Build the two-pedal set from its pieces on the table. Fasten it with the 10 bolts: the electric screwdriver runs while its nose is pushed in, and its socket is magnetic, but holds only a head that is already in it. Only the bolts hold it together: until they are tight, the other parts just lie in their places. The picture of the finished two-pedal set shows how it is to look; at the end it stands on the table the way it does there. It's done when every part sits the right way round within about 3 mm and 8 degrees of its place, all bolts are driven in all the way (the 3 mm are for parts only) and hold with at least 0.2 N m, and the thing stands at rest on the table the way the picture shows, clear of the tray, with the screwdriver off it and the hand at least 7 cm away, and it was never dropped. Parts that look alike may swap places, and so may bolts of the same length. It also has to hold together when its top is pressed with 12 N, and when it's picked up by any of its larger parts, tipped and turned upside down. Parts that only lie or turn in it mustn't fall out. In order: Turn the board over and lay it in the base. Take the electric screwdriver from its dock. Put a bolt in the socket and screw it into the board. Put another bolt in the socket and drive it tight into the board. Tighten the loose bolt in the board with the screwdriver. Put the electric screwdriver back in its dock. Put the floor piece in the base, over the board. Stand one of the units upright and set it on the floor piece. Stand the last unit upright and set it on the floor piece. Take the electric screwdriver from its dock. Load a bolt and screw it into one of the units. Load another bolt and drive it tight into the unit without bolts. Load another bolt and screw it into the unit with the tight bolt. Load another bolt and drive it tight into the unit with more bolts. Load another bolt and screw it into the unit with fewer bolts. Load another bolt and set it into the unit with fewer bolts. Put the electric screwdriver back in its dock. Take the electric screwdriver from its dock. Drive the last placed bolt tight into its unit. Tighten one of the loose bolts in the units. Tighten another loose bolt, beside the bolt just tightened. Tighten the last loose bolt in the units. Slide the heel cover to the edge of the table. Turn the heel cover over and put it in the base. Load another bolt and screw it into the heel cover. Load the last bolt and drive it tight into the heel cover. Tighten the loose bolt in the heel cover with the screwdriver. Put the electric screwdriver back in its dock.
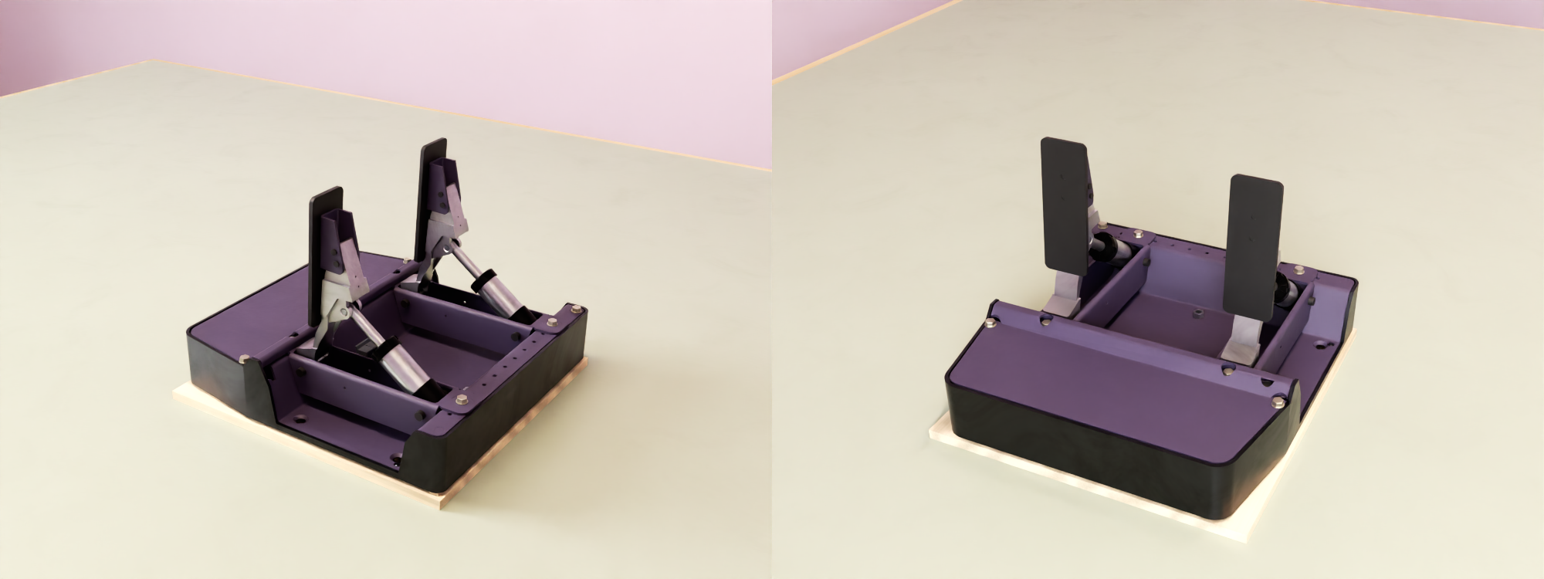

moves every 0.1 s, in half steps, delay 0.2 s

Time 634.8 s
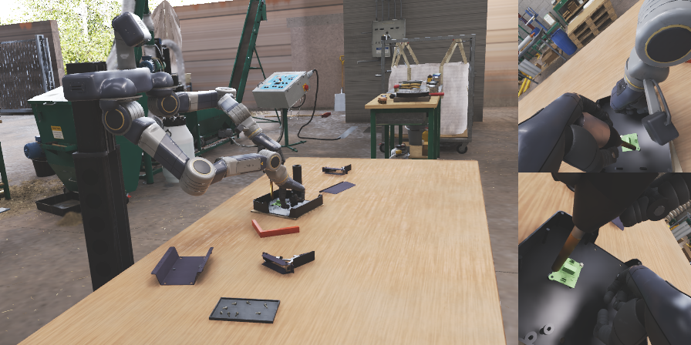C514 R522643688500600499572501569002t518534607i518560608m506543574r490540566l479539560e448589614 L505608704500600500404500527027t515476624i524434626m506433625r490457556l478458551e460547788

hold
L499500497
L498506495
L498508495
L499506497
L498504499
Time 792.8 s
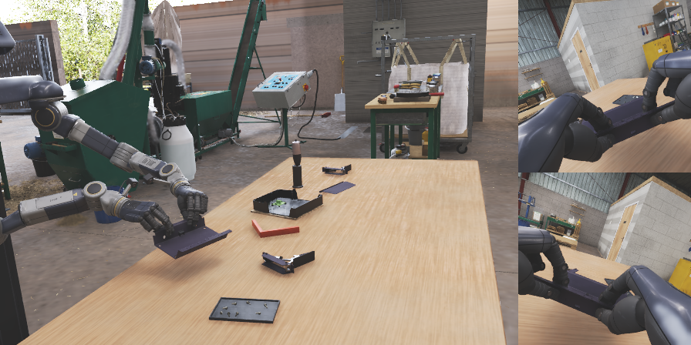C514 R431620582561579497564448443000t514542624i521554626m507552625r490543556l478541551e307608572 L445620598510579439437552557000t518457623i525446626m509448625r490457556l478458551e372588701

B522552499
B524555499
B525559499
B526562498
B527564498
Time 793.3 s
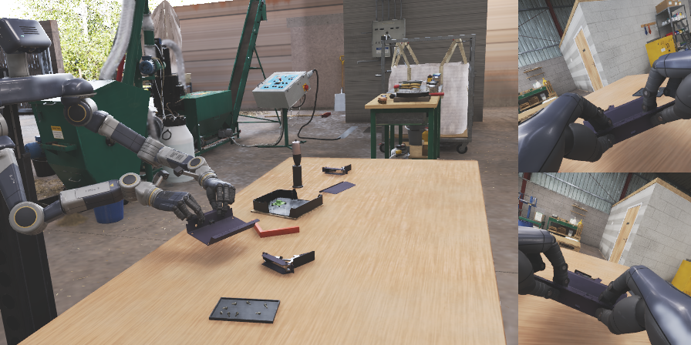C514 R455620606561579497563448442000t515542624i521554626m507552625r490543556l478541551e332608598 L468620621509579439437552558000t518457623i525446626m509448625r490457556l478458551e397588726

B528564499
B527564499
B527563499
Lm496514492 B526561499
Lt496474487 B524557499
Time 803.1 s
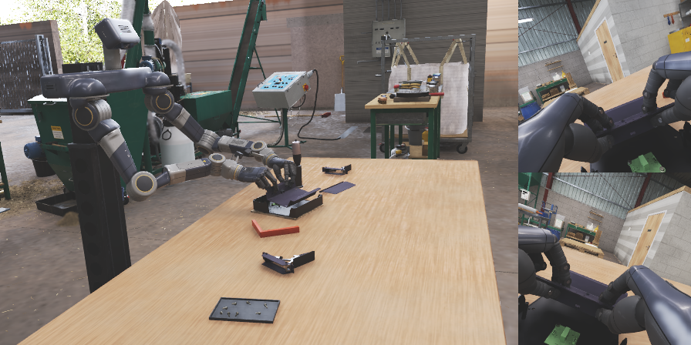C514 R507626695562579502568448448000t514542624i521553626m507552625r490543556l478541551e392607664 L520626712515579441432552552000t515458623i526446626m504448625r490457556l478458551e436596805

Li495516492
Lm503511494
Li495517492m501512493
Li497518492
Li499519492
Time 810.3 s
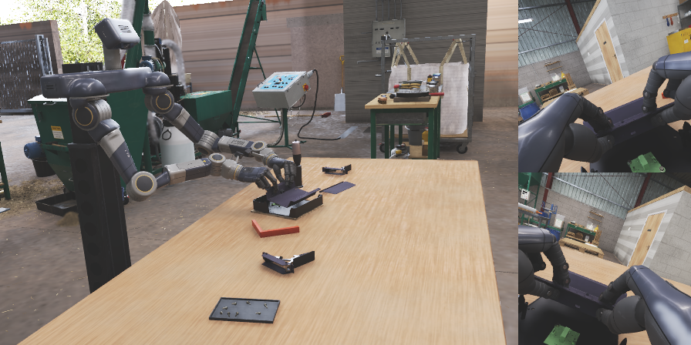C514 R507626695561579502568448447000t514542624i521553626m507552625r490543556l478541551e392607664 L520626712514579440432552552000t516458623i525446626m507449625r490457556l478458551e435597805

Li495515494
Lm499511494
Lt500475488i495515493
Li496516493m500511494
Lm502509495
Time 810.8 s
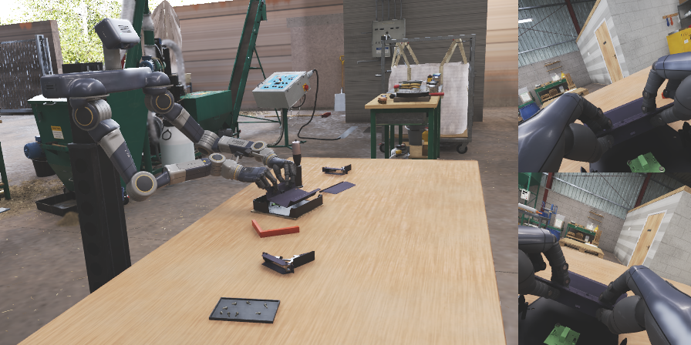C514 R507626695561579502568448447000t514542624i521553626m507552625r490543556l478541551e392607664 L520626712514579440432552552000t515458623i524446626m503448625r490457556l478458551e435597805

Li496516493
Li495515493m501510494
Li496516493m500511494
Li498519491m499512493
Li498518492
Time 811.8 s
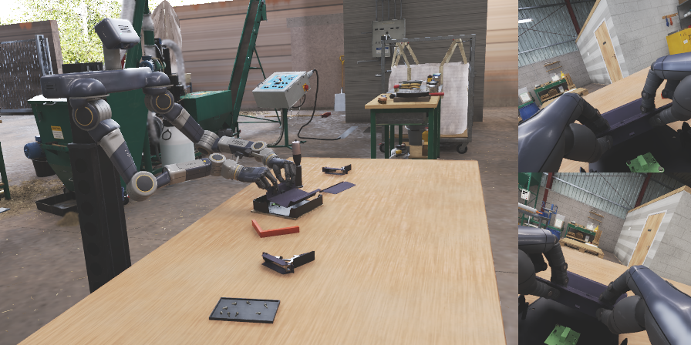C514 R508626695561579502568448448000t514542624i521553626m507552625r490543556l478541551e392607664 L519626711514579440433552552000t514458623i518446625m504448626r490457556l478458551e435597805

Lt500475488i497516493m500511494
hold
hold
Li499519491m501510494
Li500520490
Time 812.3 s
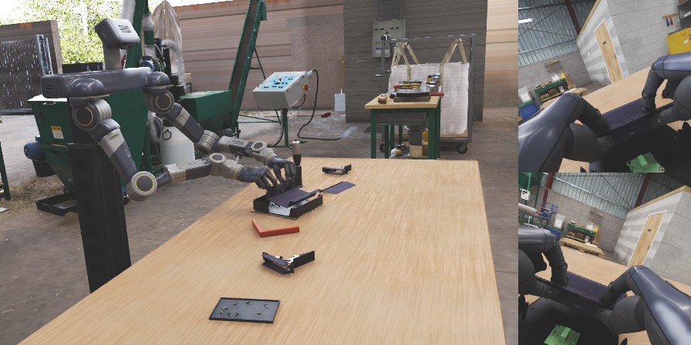C514 R508626695561579502568448448000t514542624i521553626m507552625r490543556l478541551e392607664 L519626712514579440432552552000t514458623i519446626m504448626r490457556l478458551e435597805

Li499519491
Lt499475488i497516493m500511494
hold
hold
Li496515493m502509494
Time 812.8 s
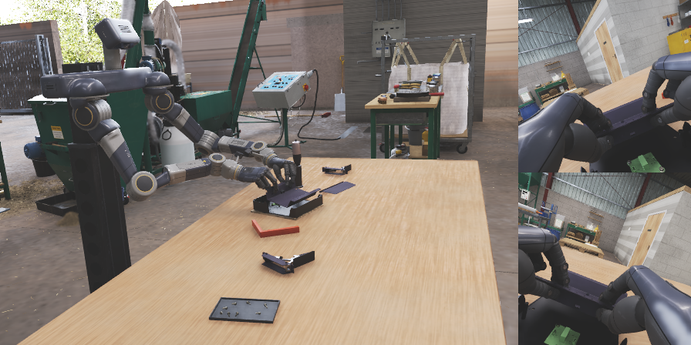C514 R507626695561579502568448447000t514542624i521553626m507552625r490543556l478541551e392607664 L520626712514579440432552552000t515458623i524446626m504449625r490457556l478458551e435597805

Lm502509495
Lm501510494
Li496516493m499512493
hold
Li497517492
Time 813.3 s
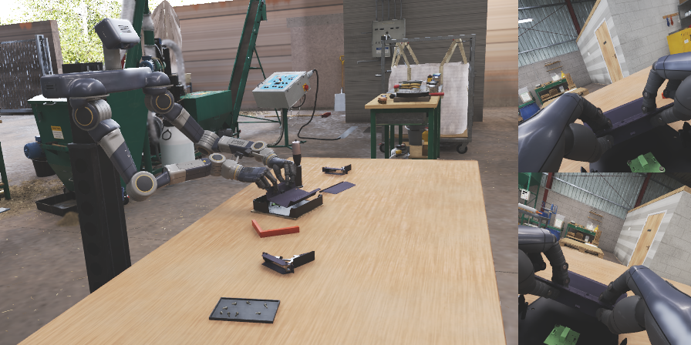C514 R507626695562579502568448447000t514542624i521553626m507552625r490543556l478541551e392607664 L520626712514579440432552552000t515458623i524446626m506448625r490457556l478458551e435597805

Li497518492
Li496516492m498513492
Rt499526487 Li493511496m498512493
Li494512495
Li497517492
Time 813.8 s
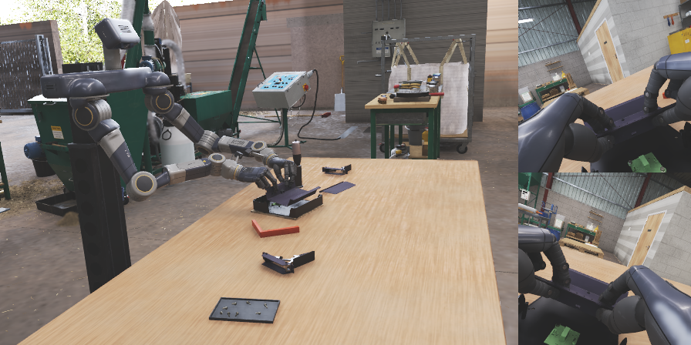C514 R507626695562579502568448448000t514542624i521553625m507552625r490543556l478541551e392607664 L520626712514579440432552552000t516458624i525446626m507449625r490457556l478458551e435597805

Li496516492
Li495515493
hold
hold
hold
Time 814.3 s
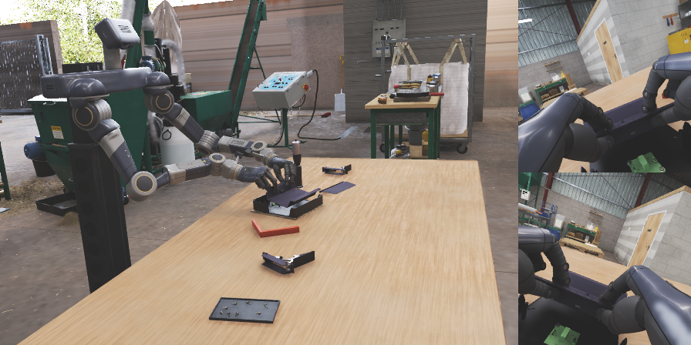C514 R507626695562579502568448448000t514542624i521553625m507552625r490543556l478541551e392607664 L520626712514579440432552552000t515458623i525446626m507448625r490457556l478458551e435597805

hold
Lt499475488
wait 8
Lt500475488
hold
hold
hold
Li495516493
hold
Li494515493
Li493514494
hold
Li495517492
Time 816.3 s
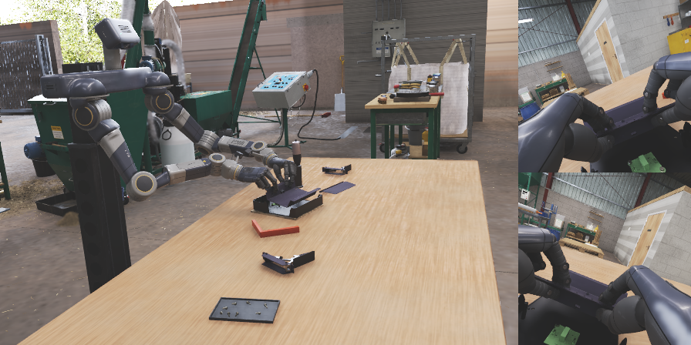C514 R507626695562579502568448448000t514542624i521553626m507552625r490543556l478541551e392607664 L520626712514579440432552552000t516458624i525446626m507448625r490457556l478458551e435597805

hold
Li497518492
Lt501475488i501521490
Li500520490
Lt499475488i496515493
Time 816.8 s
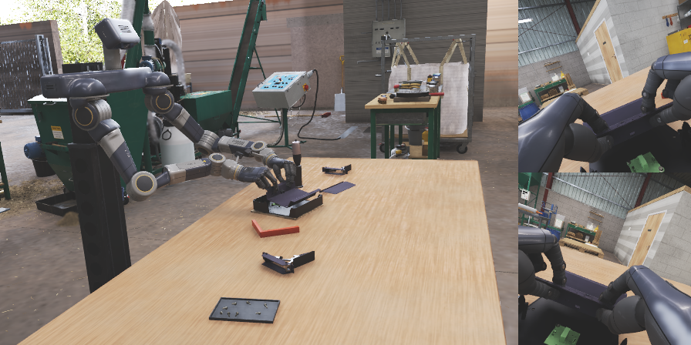C514 R508626695561579502568448447000t514542624i521553625m507552625r490543556l478541551e392607664 L520626712514579440432552552000t515458624i522446626m507448625r490457556l478458551e435597805

Rt500526487
Li497516493
hold
hold
Li494512495
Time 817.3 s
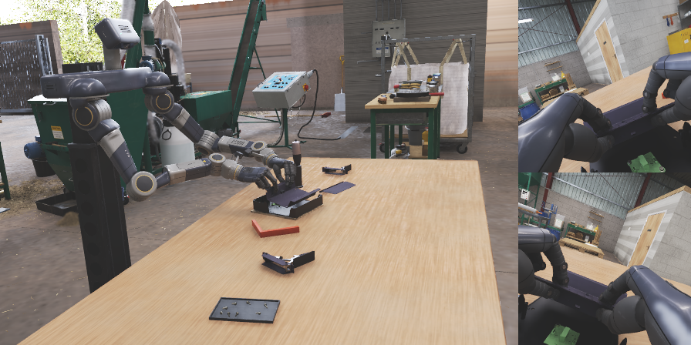C514 R507626695561579502568448447000t514542624i521553625m507552625r490543556l478541551e392607664 L520626712514579440432552552000t516458624i524446626m507449625r490457556l478458551e435597805

hold
hold
Li494515493
hold
Li495516493
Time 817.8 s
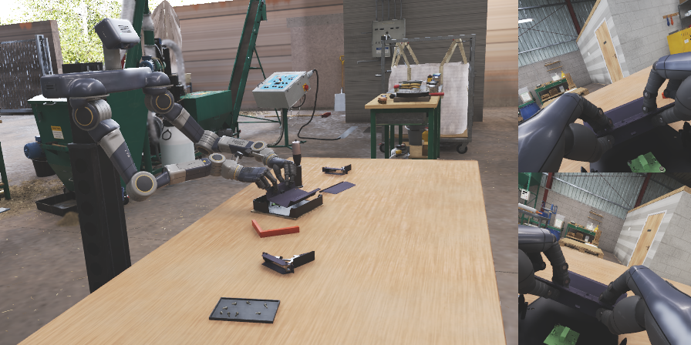C514 R507626695562579501568448447000t514542624i521553625m507552625r490543556l478541551e392607664 L520626712514579440432552552000t516458624i525446626m507449625r490457556l478458551e435597805

Li497517492
Li497518492
Li497517492
Li494512494
Li493511495
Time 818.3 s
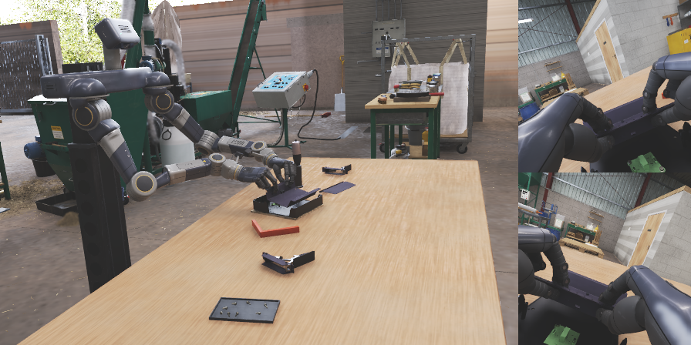C514 R507626695561579502568448448000t514542624i521552625m507552625r490543556l478541551e392607664 L520626712514579440432552552000t516459624i527447625m507449625r490457556l478458551e435597805

Li493512494m498511493
Li495515493
hold
Li496516493m497512493
Li494514494
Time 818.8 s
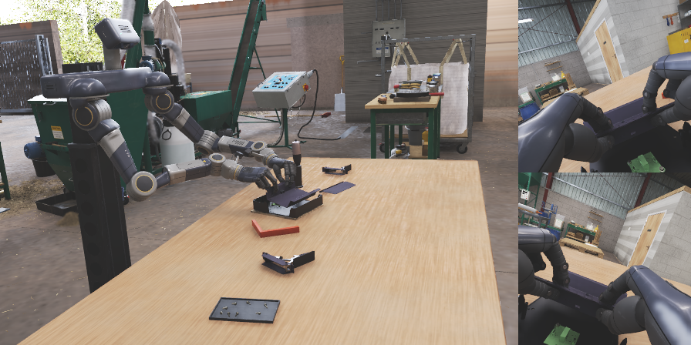C514 R507626695561579502568448447000t514542624i521553625m507552624r490543556l478541551e392607664 L520626712514579440432552552000t516458624i524446625m508449625r490457556l478458551e435597805

hold
Lt500474487m501508495
Li496517492
Lt502475488i497518491
Li497519491m502510495
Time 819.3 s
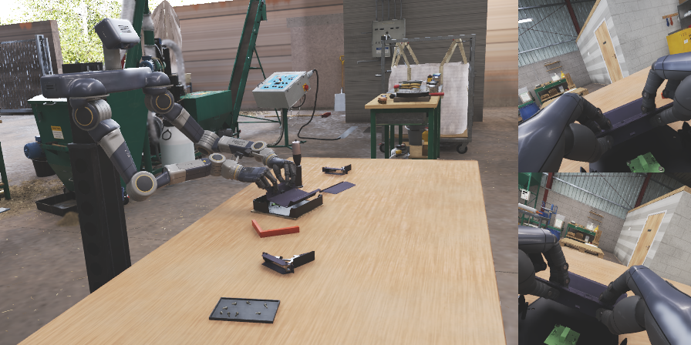C514 R508626695561579502568448448000t514542624i521553625m507552624r490543556l478541551e392607664 L520626712514579440432552552000t514458623i522446626m503448625r490457556l478458551e435597805

Li498520491m501511494
Lt501476489i496518492
Lt499475488i494515493m499511493
Lm500511494
Li492513494m499510494
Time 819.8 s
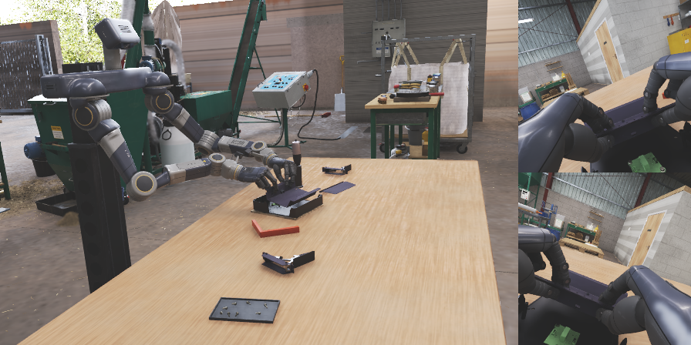C514 R507626695561579502568448448000t514542624i521552625m507552624r490543556l478541551e392607664 L520626712515579440432552552000t517459624i528447626m505449625r490457556l478458551e435597805

Li493514494m497511494
Li493515493
Li494517492m500510494
Li495518492m502509495
Li498520490
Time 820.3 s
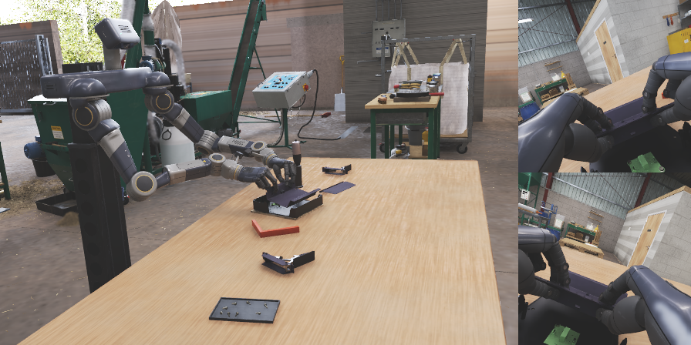C514 R507626695562579502568448448000t514542624i521553625m507552624r490543556l478541551e392607664 L520626712514579440432552552000t515458623i525446626m503449625r490457556l478458551e435597805

Li502521489m501510494
Li500520490
Li497518492
Lt499475488i496517492
Li496516493
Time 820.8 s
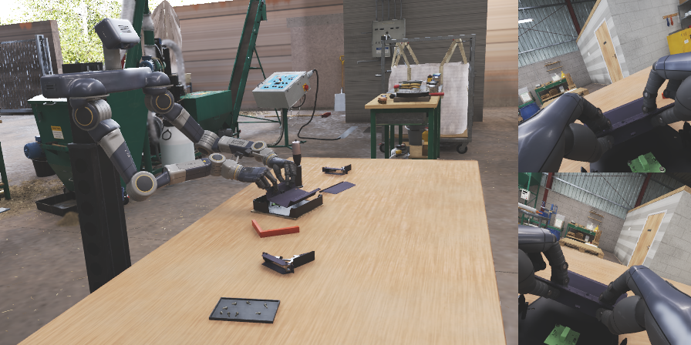C514 R507626695561579502568448448000t514542624i521552625m507552624r490543556l478541551e392607664 L520626712515579440432552552000t516458624i524447625m505449625r490457556l478458551e435597805

Lt498475488
Li493514494
hold
Li492515493
Li495518492
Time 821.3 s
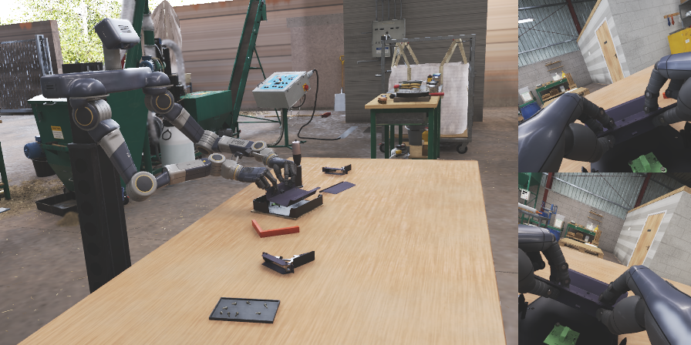C514 R507626695562579501568448448000t514542624i521552625m507552624r490543556l478541551e392607664 L520626712515579440432552552000t517459624i528447626m505449625r490457556l478458551e435597805

Li496519491
hold
hold
hold
Li496518491
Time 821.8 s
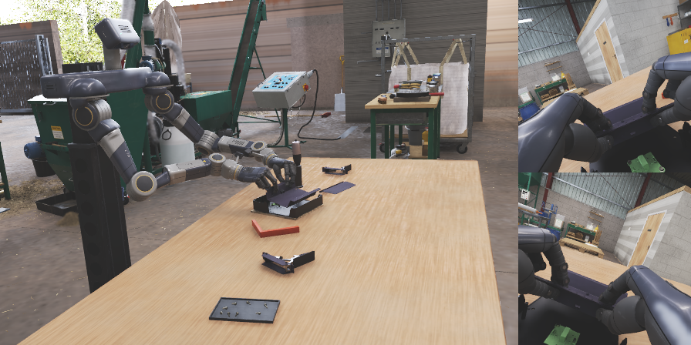C514 R507626695561579502568448448000t514542624i521552625m507552624r490543556l478541551e392607664 L520626712514579440432552552000t515458623i524446626m505448625r490457556l478458551e435597805

hold
hold
Li499520490
Lt500476488
hold
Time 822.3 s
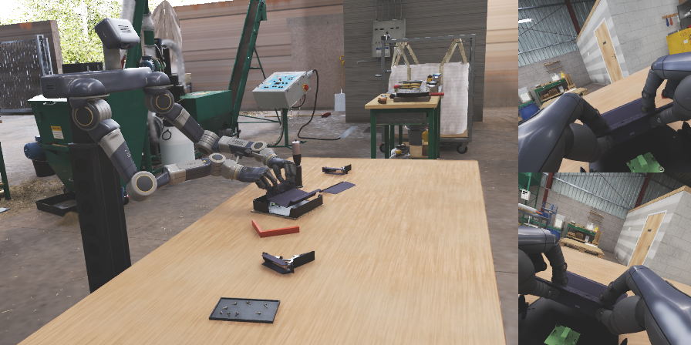C514 R508626695561579502568448448000t514542624i521553625m507552624r490543556l478541551e392607664 L520626712514579440432552552000t514458623i520446625m505448625r490457556l478458551e435597805

Li497518491
Lt499475488
Li496517492
hold
hold
Lt497475488i494516493
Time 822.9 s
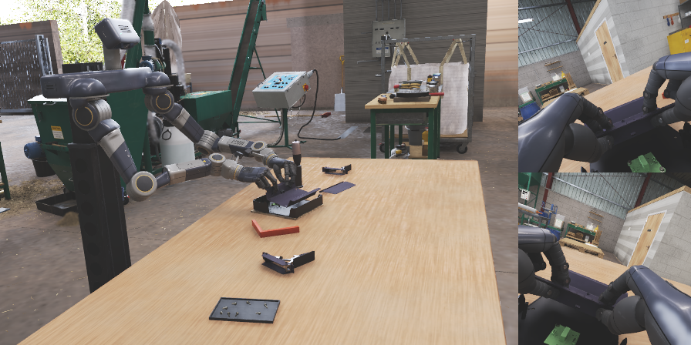C514 R507626695561579502568448448000t514542624i521552625m507552624r490543556l478541551e392607664 L520626712515579440432552552000t515458623i525447625m505448625r490457556l478458551e435597805

hold
hold
hold
hold
Lt498474488i491516492
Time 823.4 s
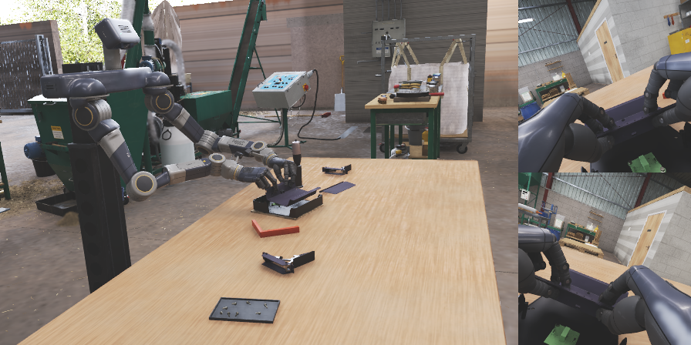C514 R507626695562579501568448448000t514542624i521552625m507552624r490543556l478541551e392607664 L520626712515579440432552552000t516459624i529447626m505449625r490457556l478458551e435597805

hold
Li490517492
Ri500486494 Lt498474487m501509495
hold
Ri499488495 Li490517491
Rt500527487i497493497 Li490517491m498508496
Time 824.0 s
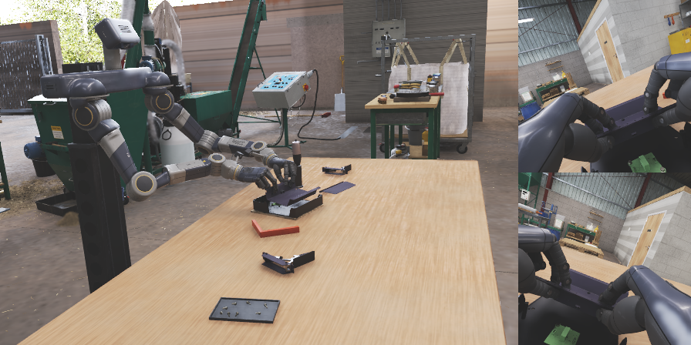C514 R507626695562579501568448448000t514542624i522552625m507552624r490543556l478541551e392607664 L520626712515579440432552551000t516459624i529447625m505449625r490457556l478458551e435596805

Ri496494497 Li491518491
Ri497491496m497485491
Rt501527487i497490496 Lt500474487
Ri497489495 Lt500474488i493520490m499509495
Rm498486491
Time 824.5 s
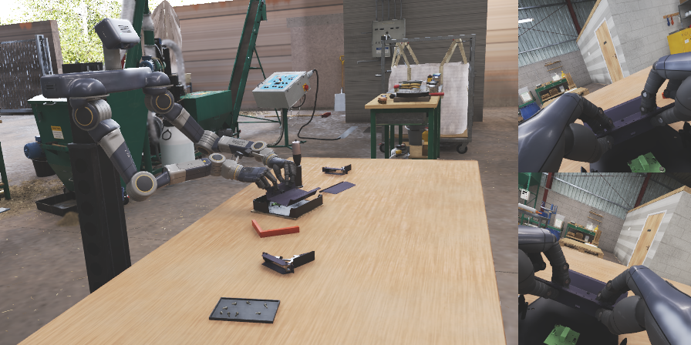C514 R507626695562579501568448447000t514542624i525553626m507552624r490543556l478541551e392607664 L520626712514579440432552552000t515458623i525446626m506448625r490457556l478458551e435597805

hold
Ri497489496m498486492 Lt501474488
Rm500488493
Rt502526488m499487493
Rm497484490
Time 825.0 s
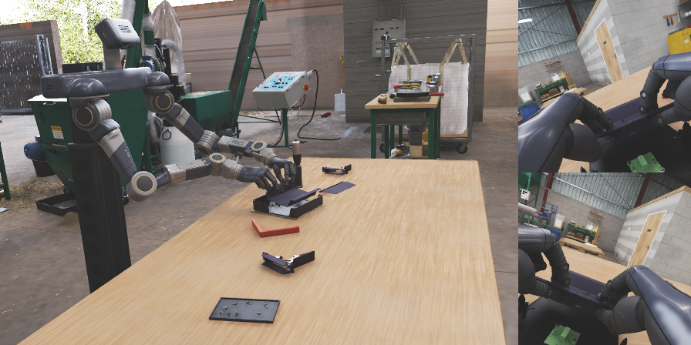C514 R507626695561579501568448447000t514542624i525554626m507552625r490543556l478541551e392607664 L520626712514579440432552552000t515458624i525446626m505448625r490457556l478458551e435597805

Rm496483489
hold
Rm499488492 Lt501474487i493521489
Rt502526487m500489493
hold
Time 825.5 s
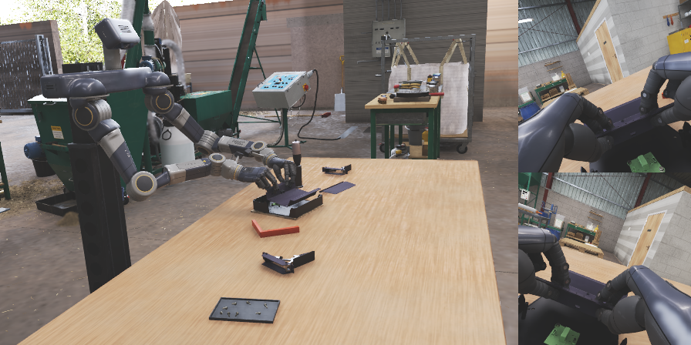C514 R507626695562579502568448447000t514542624i525554626m505552625r490543556l478541551e392607664 L520626712514579440432552552000t515458624i525446626m505448625r490457556l478458551e435597805

Rm500489494
Ri496488495m499486492
Rt502525488 Lm501510495
Rm502490495
Rm504493497 Lm500509495
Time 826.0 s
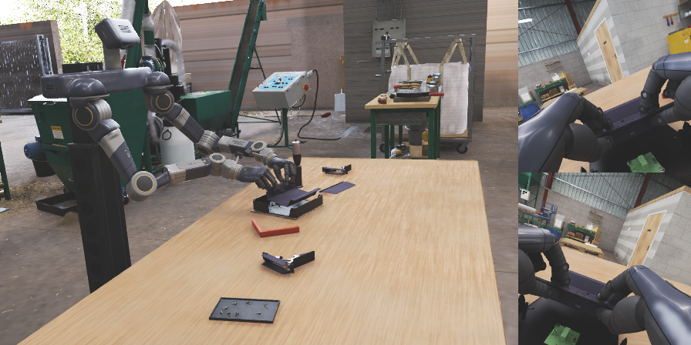C514 R507626695562579502568448447000t514542623i525554626m502552625r490543556l478541551e392607664 L520626712514579440432552552000t515458624i525446626m505448625r490457556l478458551e435597805

Ri496487494m503492496 Lm498508496
Rm500488493
Rm499486491 Lm499509495
Rm500487492 Lm499509495
Rm501489494 Lt502474488
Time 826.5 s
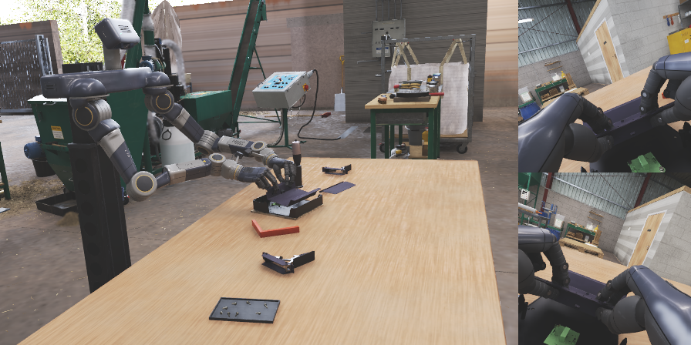C514 R507626695561579501568448447000t515543624i525554626m504552625r490543556l478541551e392607664 L520626712514579440432552552000t515458624i525446626m507448626r490457556l478458551e435597805

Rm499487493
Rm499487492 Li494522489
Rm500488493
Ri496486494m502490494
Li496521489
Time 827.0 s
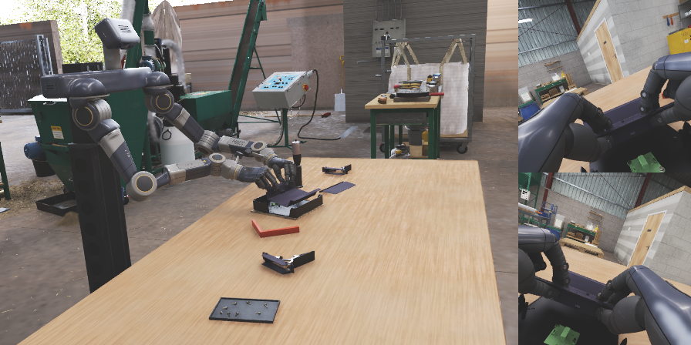C514 R507626695562579501568448448000t515543624i525554626m504552625r490543556l478541551e392607664 L520626712514579440432552552000t515458624i523446626m506448626r490457556l478458551e435597805

hold
Rm500487493
Rm499487492 Lt503474487
Rm498486491
Ri495487495m496484490
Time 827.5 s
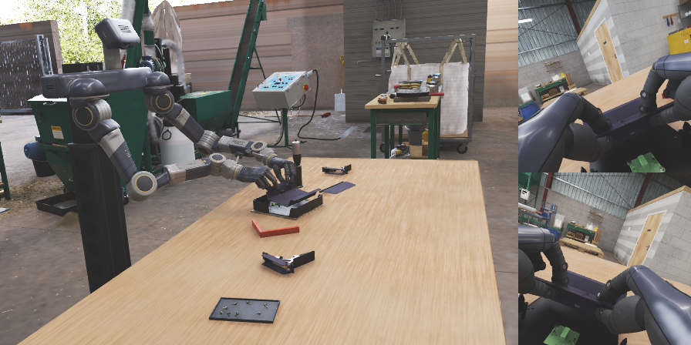C514 R507626695561579501568448447000t516542624i526554626m508552625r490543556l478541551e392607664 L520626712514579440432552552000t514458624i523446626m506448626r490457556l478458551e435597805

Rm497485491
Ri495486494m499487492
Ri496485493m499488493
Lm499510494
Rm502491495
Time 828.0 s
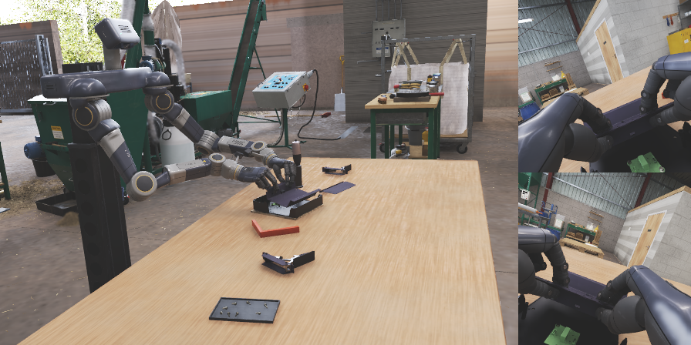C514 R507626695562579502568448448000t515542624i524554626m504552625r490543556l478541551e392607664 L520626712514579440432552552000t514458623i523446626m506448626r490457556l478458551e435597805

Rm504493496
Ri495486494m504492496
Rm501489494
Rm500487493
Ri496484493m499486492
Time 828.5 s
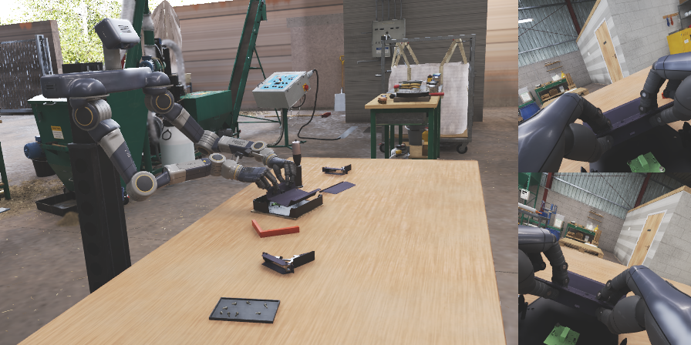C514 R508626695561579501568448447000t515543623i525554626m506553625r490543556l478541551e392607664 L520626712514579440432552552000t514458623i523446626m506448625r490457556l478458551e435597805

hold
Ri495485493m497485491 Lt504474488
Ri494486494m501489493
Rm501490494
Ri496484493m499488493
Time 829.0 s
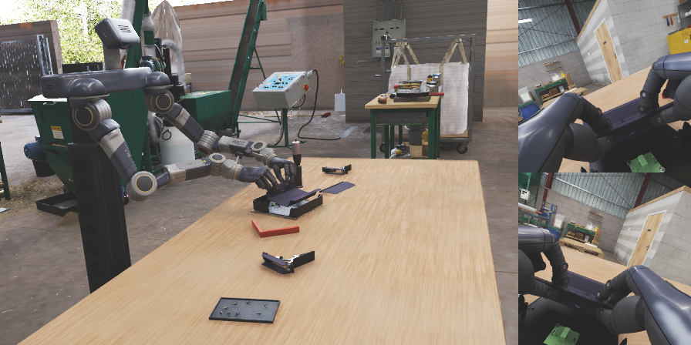C514 R507626695561579501568448447000t515542624i524554626m506552625r490543556l478541551e392607664 L520626712514579440432552552000t515458624i523446625m506448625r490457556l478458551e435597805

Rm498486491
Rt501524489m500488493
Ri498482492m502489494
hold
Rm499487493
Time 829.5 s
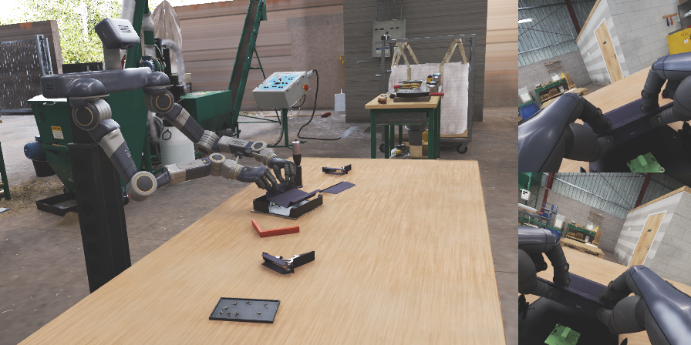C514 R507626695562579502568448448000t514543624i521554626m506553625r490543556l478541551e392607664 L520626712514579440432552552000t515458624i523446625m506448625r490457556l478458551e435597805

Rm498487492
hold
Rt503525488m503492495
hold
Rt502525488m503491495
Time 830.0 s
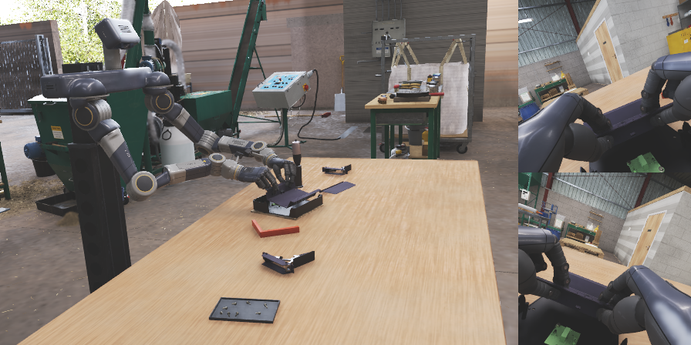C514 R508626695562579502568448448000t513542624i521554626m502552625r490543556l478541551e392607664 L520626712514579440432552552000t515458624i523446625m506448625r490457556l478458551e435597805

Rm501489494
Rt502524489m500488493 Li496520490
Rm500487492
Rm501489493
Rm503491495
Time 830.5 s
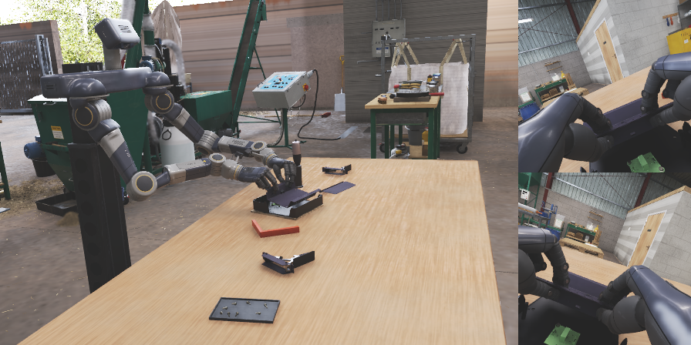C514 R508626695561579502568448448000t513542624i521554626m503552625r490543556l478541551e392607664 L520626712514579440432552552000t515458624i523446625m506448625r490457556l478458551e435597805

hold
Rm501489493
Rt501524488m500487492
Lt503474487
Rm500488493
Rt501524489
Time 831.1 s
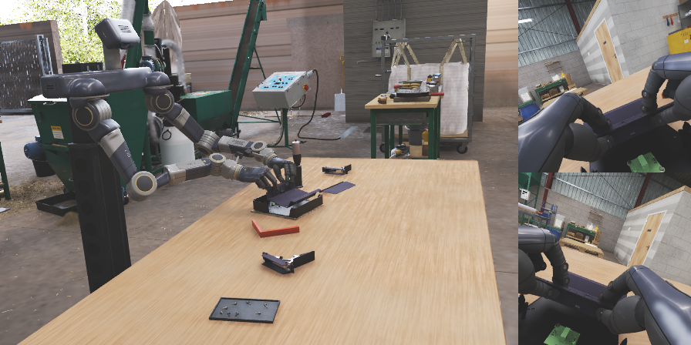C514 R508626695561579502568448448000t514542624i521554626m505552625r490543556l478541551e392607664 L520626712514579440432552552000t515458624i523446625m506448625r490457556l478458551e435597805

hold
Rm497486491
Ri498484493m496485491
hold
Ri499483492m498486491
